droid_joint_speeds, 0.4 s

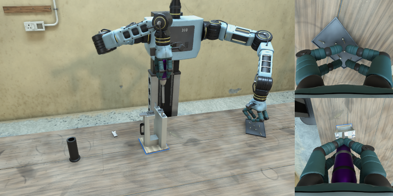R joints 89 45 -68 101 94 -109 57, 468 -180 353, 2 4 -100, 100 0 2, 0, tips 19 -6 129, 19 6 131, -19 12 130, -19 -13 131. L joints 79 60 -109 91 -96 61 -129, 467 329 45, 1 -2 -100, -95 -30 0, 4, tips 19 10 108, 19 -10 109, -19 -11 109, -19 11 109. Torso joints 724. Base. Camera 1327 -441 709, -87 19 -46, 22 98 0

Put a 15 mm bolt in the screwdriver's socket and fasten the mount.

[0.11, 0.04, -0.18, 0.03, 0.06, 0.10, 0.00, 1.00, 0.000, 0.000, 0.000, 0.000, 0.000, 0.000, 0.000, 0.000, 0.000, 0.000, 0.000, 0.000, -0.05, -0.04, -0.06, -0.10, 0.02, -0.11, -0.02, 0.96, 0.000, 0.000, 0.000, 0.000, 0.000, 0.000, 0.000, 0.000, 0.000, 0.000, 0.000, 0.000, 0.001, 0.000, 0.000, 0.000]
